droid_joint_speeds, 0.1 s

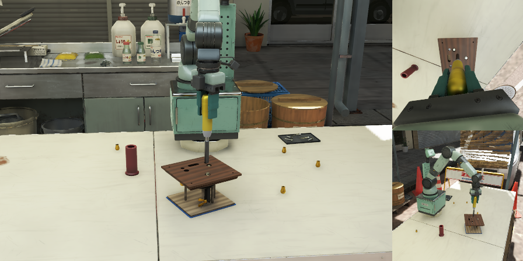R joints -4 29 -8 102 5 50 49, 479 -46 282, 0 0 -100, 82 57 0, 35. Camera 1838 -210 707, -94 9 -33, 9 100 1

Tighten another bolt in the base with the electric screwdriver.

[0.08, 0.17, 0.00, -0.26, 0.02, 0.09, -0.07, 0.74]
